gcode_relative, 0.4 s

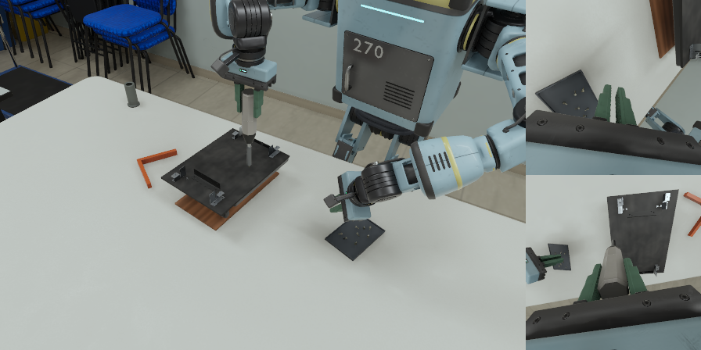R 529 -127 345, 0 0 -100, 18 -98 0, 34. L 451 99 112, -19 -51 -84, -60 -62 51, 9. Base. Camera 1107 371 826, -59 -46 -67, -63 77 3

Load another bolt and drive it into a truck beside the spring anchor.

T1 G91 G1 X35.2 Y-67.7 Z0.8 A0.0 B0.0 C0.0 S1.0
T2 G91 G1 X-10.4 Y32.0 Z-22.0 A24.0 B2.1 C30.7 S9.5
